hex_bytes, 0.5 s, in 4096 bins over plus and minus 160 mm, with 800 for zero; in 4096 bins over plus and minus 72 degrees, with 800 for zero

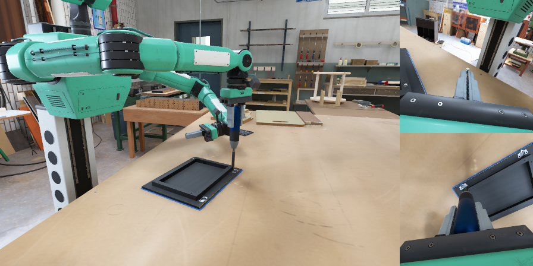R 124 195 809, 0 100 0, -78 0 -63, 34. L -51 308 1025, -94 14 -32, -32 -1 95, 2. Base. Camera 391, 0 28 96, 100 0 0

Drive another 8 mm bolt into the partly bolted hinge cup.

40E843604800800800FF8804804804800800800FFF800800800
